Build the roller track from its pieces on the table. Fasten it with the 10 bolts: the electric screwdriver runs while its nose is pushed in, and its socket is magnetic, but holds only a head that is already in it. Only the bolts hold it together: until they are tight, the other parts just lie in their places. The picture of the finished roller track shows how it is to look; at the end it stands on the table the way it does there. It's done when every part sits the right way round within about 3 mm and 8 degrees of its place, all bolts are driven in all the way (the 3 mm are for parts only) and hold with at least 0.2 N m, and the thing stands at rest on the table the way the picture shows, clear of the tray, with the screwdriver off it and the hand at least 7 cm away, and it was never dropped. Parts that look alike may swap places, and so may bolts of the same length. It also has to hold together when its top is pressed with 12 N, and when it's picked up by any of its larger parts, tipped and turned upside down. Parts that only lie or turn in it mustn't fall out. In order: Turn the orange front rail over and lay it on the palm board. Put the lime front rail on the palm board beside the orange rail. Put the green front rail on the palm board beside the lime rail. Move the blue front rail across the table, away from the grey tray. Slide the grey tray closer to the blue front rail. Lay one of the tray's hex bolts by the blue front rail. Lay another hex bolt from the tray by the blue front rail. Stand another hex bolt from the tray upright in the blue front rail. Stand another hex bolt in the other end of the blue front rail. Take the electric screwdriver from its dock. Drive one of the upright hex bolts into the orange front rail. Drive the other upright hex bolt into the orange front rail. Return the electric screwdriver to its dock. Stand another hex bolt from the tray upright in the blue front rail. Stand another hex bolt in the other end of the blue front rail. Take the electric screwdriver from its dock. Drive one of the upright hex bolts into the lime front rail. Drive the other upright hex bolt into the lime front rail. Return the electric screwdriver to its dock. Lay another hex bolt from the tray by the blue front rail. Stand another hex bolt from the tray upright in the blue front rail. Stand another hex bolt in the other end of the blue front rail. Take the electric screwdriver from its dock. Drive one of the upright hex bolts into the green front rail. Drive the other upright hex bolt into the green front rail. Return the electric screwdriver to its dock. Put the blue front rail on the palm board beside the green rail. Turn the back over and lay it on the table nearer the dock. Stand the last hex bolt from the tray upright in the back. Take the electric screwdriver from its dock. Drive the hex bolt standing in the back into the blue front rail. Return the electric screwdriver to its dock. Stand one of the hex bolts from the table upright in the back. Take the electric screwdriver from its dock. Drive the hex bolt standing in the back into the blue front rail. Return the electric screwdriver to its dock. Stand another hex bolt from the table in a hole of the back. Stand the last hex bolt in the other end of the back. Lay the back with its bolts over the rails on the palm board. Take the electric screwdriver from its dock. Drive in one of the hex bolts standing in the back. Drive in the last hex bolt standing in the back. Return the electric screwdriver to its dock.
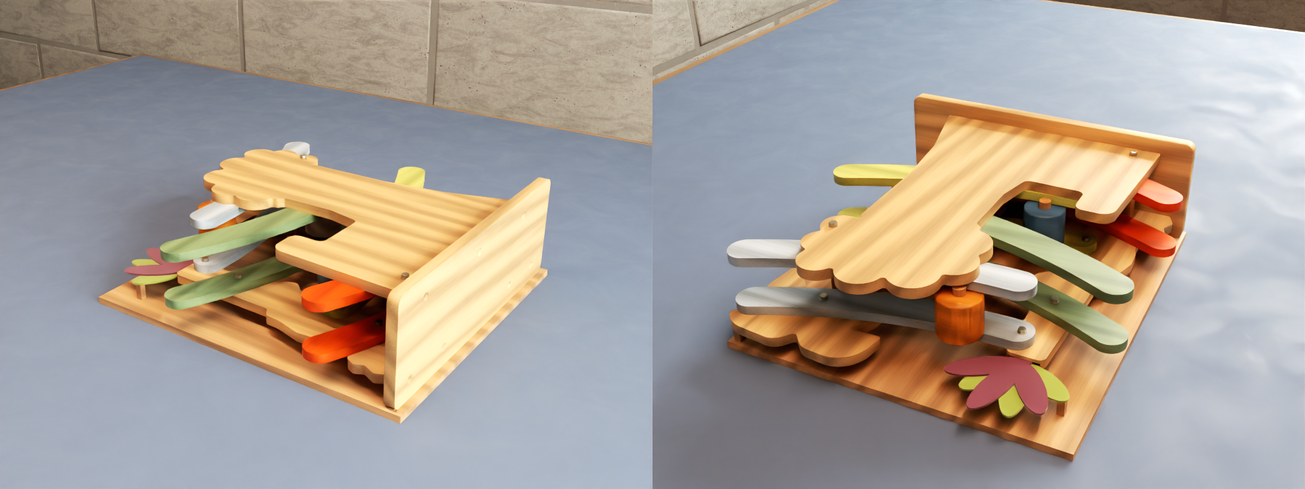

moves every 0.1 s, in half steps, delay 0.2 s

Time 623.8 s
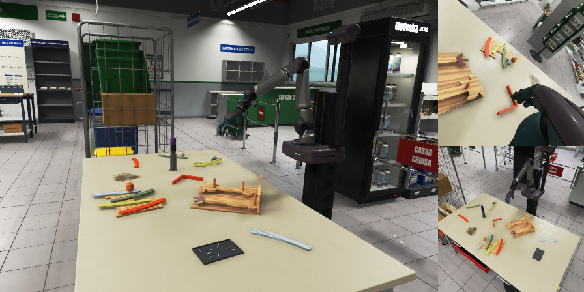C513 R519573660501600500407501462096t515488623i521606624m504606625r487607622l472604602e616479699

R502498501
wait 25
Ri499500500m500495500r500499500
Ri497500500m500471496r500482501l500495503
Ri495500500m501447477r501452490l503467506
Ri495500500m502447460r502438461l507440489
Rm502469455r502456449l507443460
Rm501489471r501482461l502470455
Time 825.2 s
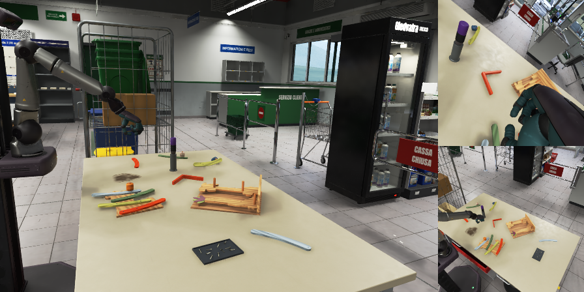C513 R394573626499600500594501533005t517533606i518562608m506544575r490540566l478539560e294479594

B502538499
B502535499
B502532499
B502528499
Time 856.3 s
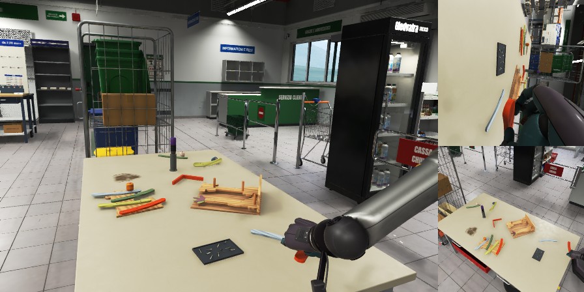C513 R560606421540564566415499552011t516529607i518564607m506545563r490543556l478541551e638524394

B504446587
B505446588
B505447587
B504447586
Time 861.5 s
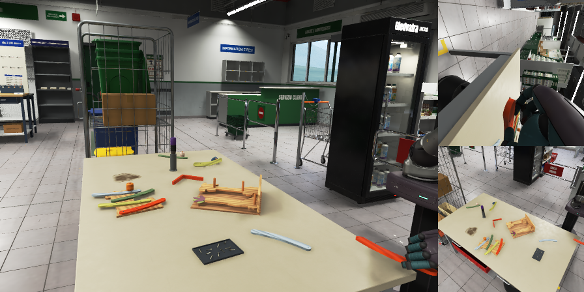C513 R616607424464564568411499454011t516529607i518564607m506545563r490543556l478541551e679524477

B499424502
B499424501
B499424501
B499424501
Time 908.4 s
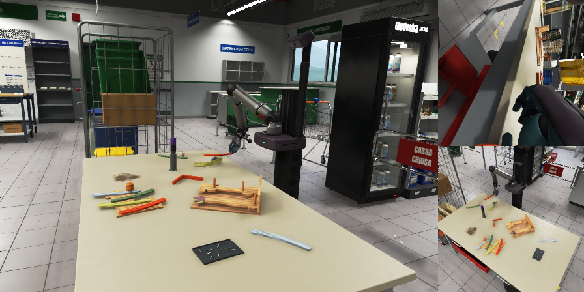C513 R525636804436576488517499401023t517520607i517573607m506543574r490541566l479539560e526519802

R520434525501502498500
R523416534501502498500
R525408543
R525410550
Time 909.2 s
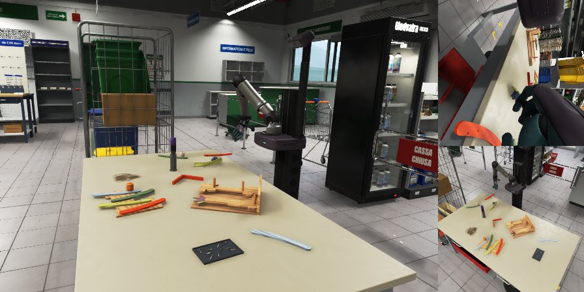C513 R531614816437577490515500401023t517520607i517573607m506543574r490541566l479539560e537504797

R506488513
R501496506
hold
hold
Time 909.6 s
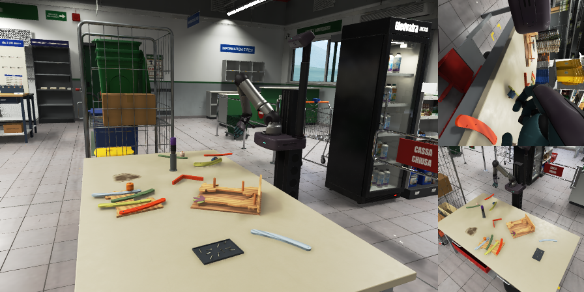C513 R533609820436576489516499401023t517520607i517573607m506543574r490541566l479539560e540502799

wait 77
R501496498500502500500
R499492497499506497500
R494484494499514494500
R489476491498522492500
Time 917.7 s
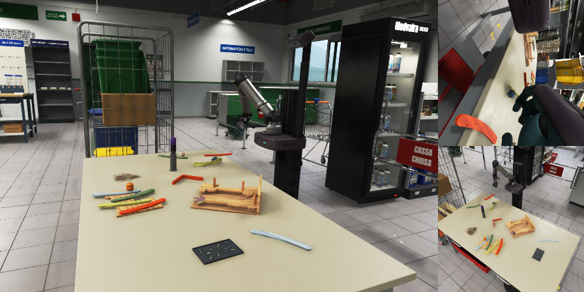C513 R532609820436576489515499401023t517520607i517573607m506543574r490541566l479539560e540502798

R484472487498532492500
R478470486498538489500
R469472485498542489500
R463474483498544489500
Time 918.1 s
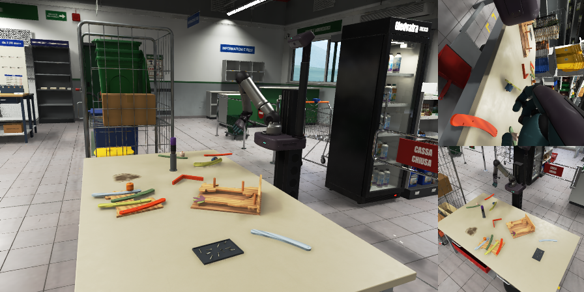C513 R530605819439579499499497400023t517520607i517573607m506543574r490541566l479539560e543497792

R462478482498544489500
R462482482499544487500
R458486480500544488500
R457490479502544489500
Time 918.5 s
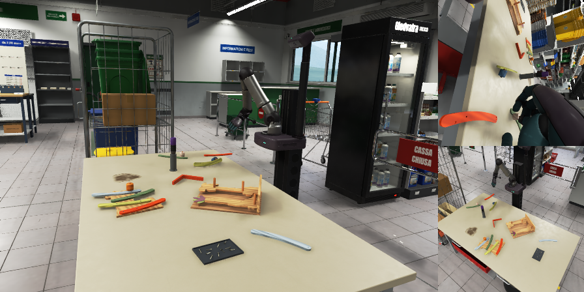C513 R523601817447584512472497404023t517520607i517573607m506543574r490541566l479539560e548491782

R455492478502544489500e537474436
R454494479502544489500
R453496481502546489500
R453500481502546489500
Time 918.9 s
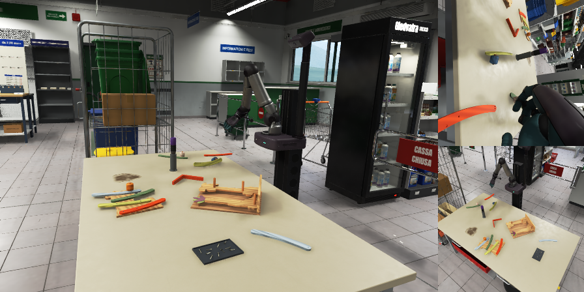C513 R516600814458587526448500414023t517520607i517573607m506543574r490541566l479539560e554486771

R453500484503546492500
R453502484503544492500
R453504484504544493500
R454504482505544492500
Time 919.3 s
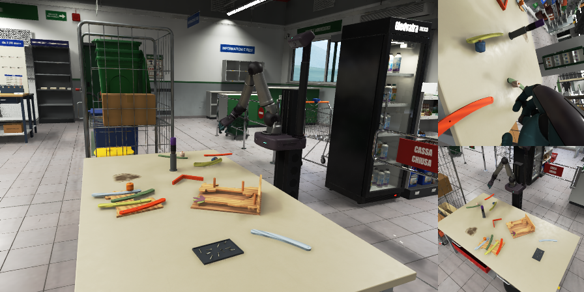C513 R508600811472589536427505432023t517520607i517573607m506543574r490541566l479539560e560483763

R456506483504546493500
R458506484506546494500
R458510484506544494500
R459512485506544494500
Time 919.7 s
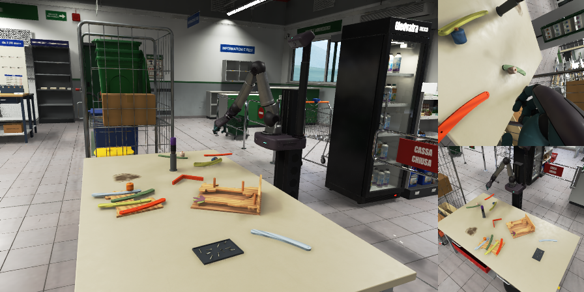C513 R501602809487589544412510454023t517520607i517573607m506543574r490541566l479539560e562483757

R461512486505544496500
R463512487505544496500
R464512489505542496500
R465512491507542497500
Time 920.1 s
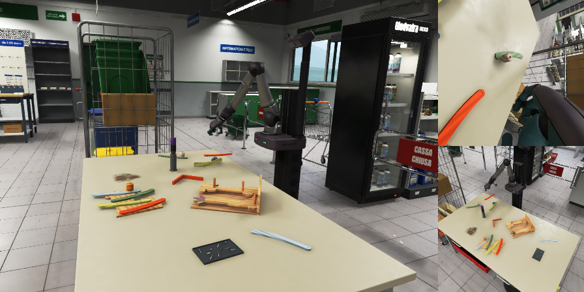C513 R495604807501588548404514476023t517520607i517573607m506543574r490541566l479539560e560485752

R467512492506542499500
R466514490506542499500
R468516491506542499500
R468520491506544499500
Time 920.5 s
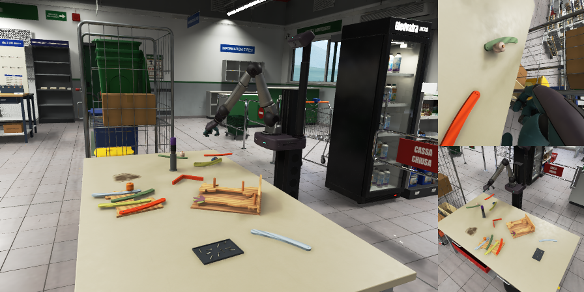C513 R489606805517586548401516505023t517520607i517573607m506543574r490541566l479539560e556486757

R471520493507544500500
R473520494507546500500
R473520494506546502500
R473522494506546502500e448538488
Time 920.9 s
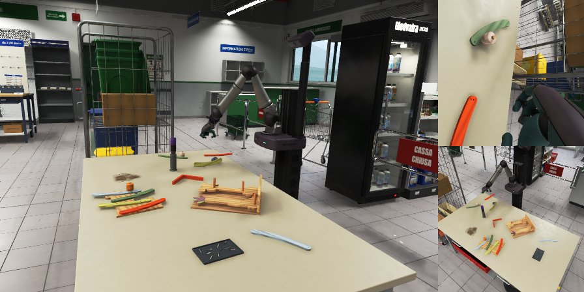C513 R484610803530584545406516531023t517520607i517573607m506543574r490541566l479539560e547491754

R474522495505544503500
R478524497505544503500
R479524498507544504500
R481526500507546504500
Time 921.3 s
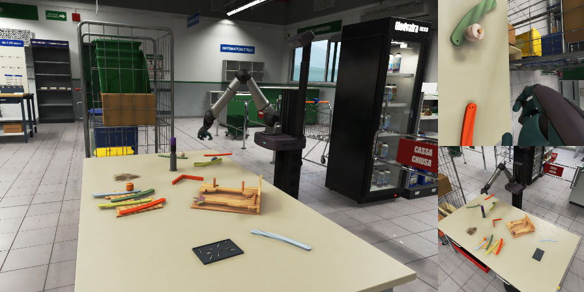C513 R480614802540583538418513556023t517520607i517573607m506543574r490541566l479539560e538498752

R484528499507546504500
R484530502506546506500
R486532503506544506500
R486532503506544506500
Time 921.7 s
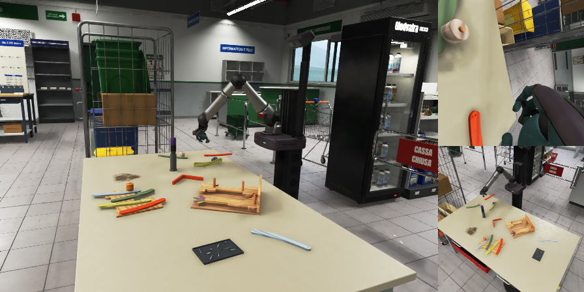C513 R477619801547583529436509577023t517520607i517573607m506543574r490541566l479539560e530507750

R489532502506544506500
R489534502504546508500
R491534503503546509500
R492536504503544509500
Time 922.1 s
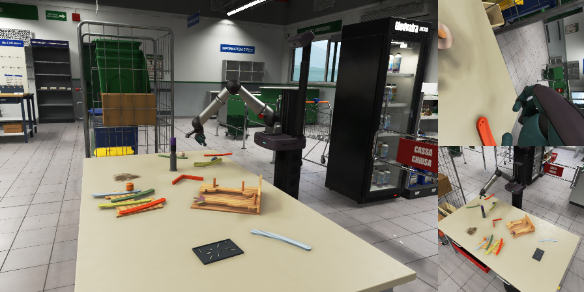C513 R474625801550584519459504591023t517520607i517573607m506543574r490541566l479539560e522516749

R493536503505542511500
R493538503504540508500
R493536503504534508500
R495534504501526506500
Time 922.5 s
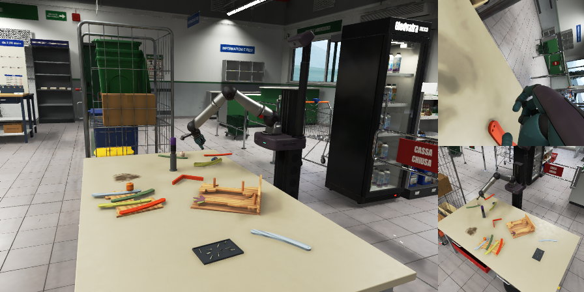C513 R473631801549587508483500599023t517520607i517573607m506543574r490541566l479539560e517525750

R496528502502516504500
R496520502501508503500
R496512502
hold
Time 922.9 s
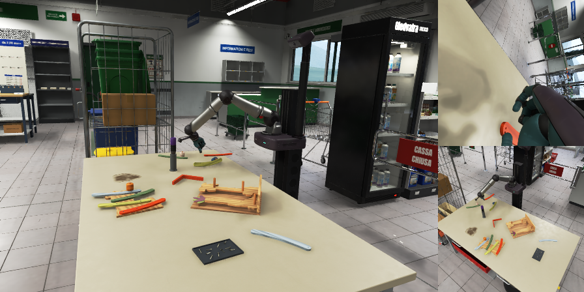C513 R472636801548588504496498600023t517520607i517573607m506543574r490541566l479539560e513531752

hold
R502500501
hold
hold
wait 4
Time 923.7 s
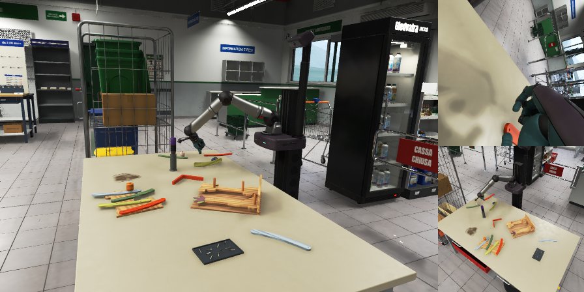C513 R471637801547588503496498600023t517520607i517573607m506543574r490541566l479539560e513531752

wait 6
R503504499
R503510499
R504518498
R504522498500498500500
R504522498e494514506
R503518499
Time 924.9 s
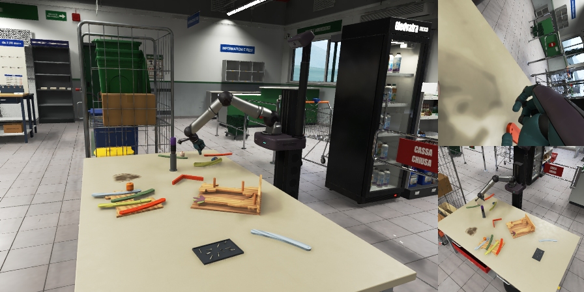C513 R471640801547588504496498600023t517520607i517573607m506543574r490541566l479539560e512533752

R502512501
R500506500
hold
Rt500504500i500497501
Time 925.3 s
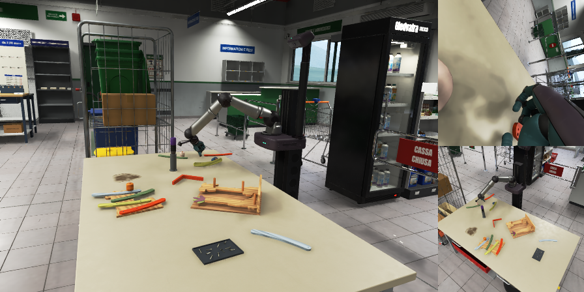C513 R472643801548588504495498600023t517520607i517573607m506543574r490541566l479539560e512535753

Rt500504499i500497499m500500499l500500499
Rt500509498i501492498m500500497r500500498l500500497
Rt501513496i502488495r500500497
Rt501509497i502492497m500500497r500500497l501500497
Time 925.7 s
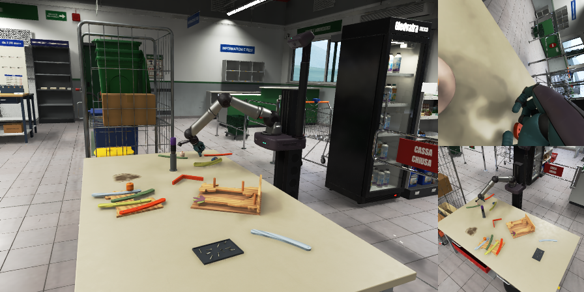C513 R471643801547588504495498600017t517525606i517569607m506543573r490541565l479539559e512535753

Rt501508498i501493498m500500497r500500497l501500498
Ri500496500m500500497r500500497l501500498
Rt501506499i501495499m500500497r500500497l500500498
Rt501507498i501493499m500500497r500500497l500500498
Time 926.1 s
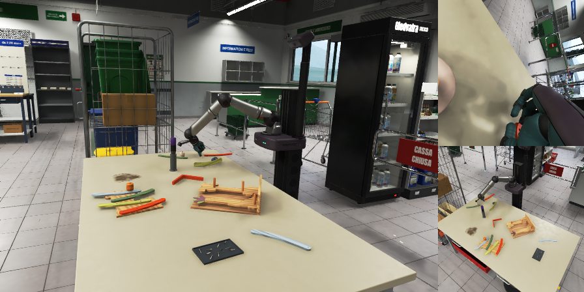C513 R471643801547588504495498600001t518535603i519559604m506543569r490541562l479539556e512535753

Rt501508497i501493498m500500497l500500498
Rt501507498i501493499m500500497r500501497l500501498
Rt501507498i501493499m500501497l500501498
Rt500508497i501493498
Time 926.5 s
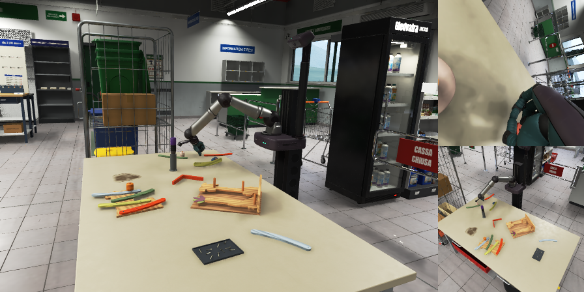C513 R471643801547588504495498600000t519542603i520553604m506543565r490541558l479540553e512535753

Rt500510496i501492497r499501499l500501499
Rt501510495i502491496m500501499
Rt501511494r500501499l500501499
Ri502490495r500502499
R502496501i502490494
R502494501t501512493i502489494
R502488501
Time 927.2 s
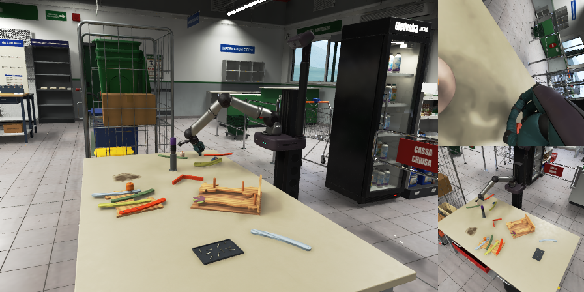C513 R471643801547588504495498600000t518542605i519552606m506545562r490543556l478542551e512535753

R503484502
R503478499i502489493
R503476499
R501478498
